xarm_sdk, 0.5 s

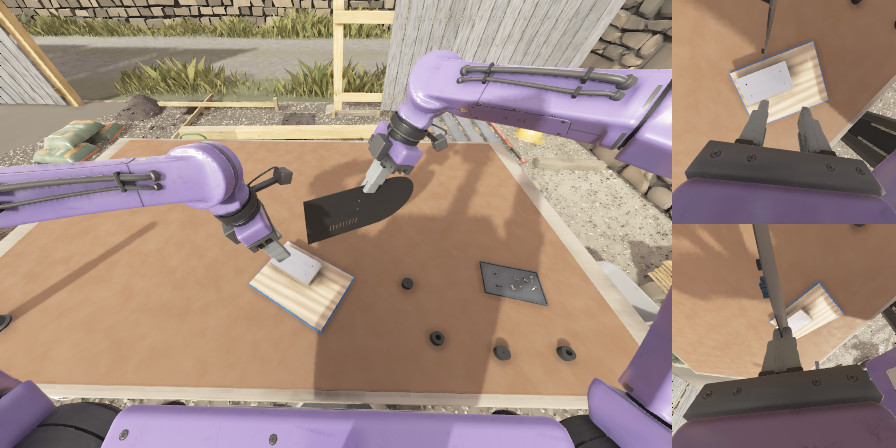R 512 -63 247, -4 37 -93, -91 -40 -11, 1. L 392 128 186, 11 -25 -96, -87 -49 3, 42. Base. Camera 127 2 580, 64 1 -77, 2 -100 0
right.set_servo_cartesian([512.2, -63.0, 247.1, -172.9, 20.9, -64.0])
right.set_gripper_position(8)
left.set_servo_cartesian([391.5, 128.2, 186.4, 178.3, -15.9, -60.2])
left.set_gripper_position(383)
base.move(0.0, 0.0, 0.0)

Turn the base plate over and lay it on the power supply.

right.set_servo_cartesian([526.2, -65.1, 248.0, -188.7, 21.0, -113.6])
right.set_gripper_position(0)
left.set_servo_cartesian([388.7, 129.4, 187.0, 179.6, -15.8, -62.2])
